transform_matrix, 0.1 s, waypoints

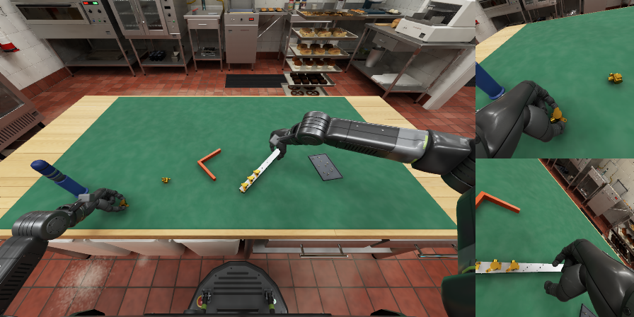R 528 -149 132, 0 0 -100, 94 35 0, 18, tips 14 24 124, 15 70 125, 6 44 74, -10 40 66, -21 39 59. L 371 448 17, 20 -37 -91, -89 -47 0, 14, tips 15 -26 124, 15 -67 126, 7 -43 74, -10 -40 66, -21 -39 59. Base. Head 0 46. Camera 102 1 593, 65 0 -76, 0 -100 0
right matrix: -0.347 0.938 0.000 0.528 0.938 0.347 -0.001 -0.149 -0.001 0.000 -1.000 0.132; gripper: 0.018; thumb: 0.014 0.024 0.124; index: 0.015 0.070 0.125; middle: 0.006 0.044 0.074; ring: -0.010 0.040 0.066; little: -0.021 0.039 0.059
left matrix: 0.421 -0.885 0.198 0.371 -0.802 -0.465 -0.374 0.448 0.424 -0.002 -0.906 0.017; gripper: 0.014; thumb: 0.015 -0.026 0.124; index: 0.015 -0.067 0.126; middle: 0.007 -0.043 0.074; ring: -0.010 -0.040 0.066; little: -0.021 -0.039 0.059
base: 0.000 0.000 0.000
head: 0.000 0.797

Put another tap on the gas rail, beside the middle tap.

right matrix: -0.344 0.939 -0.005 0.529 0.939 0.344 0.002 -0.150 0.004 -0.004 -1.000 0.132; thumb: 0.015 0.024 0.124; index: 0.015 0.071 0.125; ring: -0.010 0.041 0.066
left gripper: 0.007; thumb: 0.015 -0.030 0.124; index: 0.015 -0.061 0.126; ring: -0.010 -0.041 0.065
head: 0.006 0.806
